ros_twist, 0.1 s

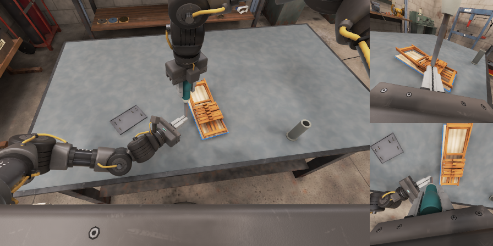R 510 -5 259, 2 1 -100, 51 -86 0, 35. L 502 4 98, 70 -70 -18, -71 -71 0, 2. Base. Head 0 58. Camera 119 0 683, 53 0 -85, 0 -100 0

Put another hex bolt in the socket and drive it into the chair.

right_twist: {linear: {x: 0.000, y: 0.000, z: 0.000}, angular: {x: 0.00, y: 0.00, z: 0.00}}
right_gripper: {position: 0.000}
left_twist: {linear: {x: 0.007, y: 0.008, z: 0.009}, angular: {x: 0.00, y: 0.00, z: 0.00}}
left_gripper: {position: 0.000}
cmd_vel: {linear: {x: 0.000, y: 0.000}, angular: {z: 0.00}}
head: {pan: 0.00, tilt: 0.00}
